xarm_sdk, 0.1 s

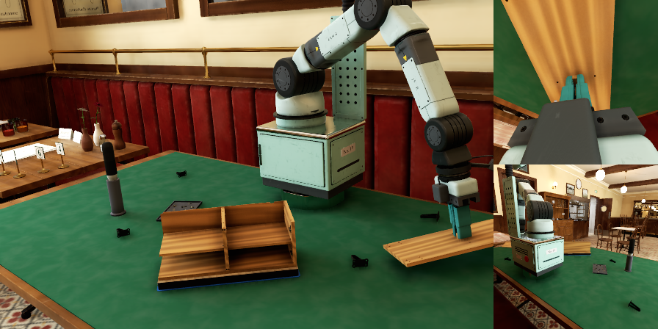R 153 507 78, 1 18 -98, -65 -75 -14, 7. Camera 1178 846 573, -69 -66 -30, -67 74 -8
arm.set_servo_cartesian([152.8, 506.6, 77.8, -171.7, 6.4, -40.0])
arm.set_gripper_position(65)

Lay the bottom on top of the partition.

arm.set_servo_cartesian([168.0, 488.9, 121.9, -157.8, 9.6, -32.0])
arm.set_gripper_position(41)
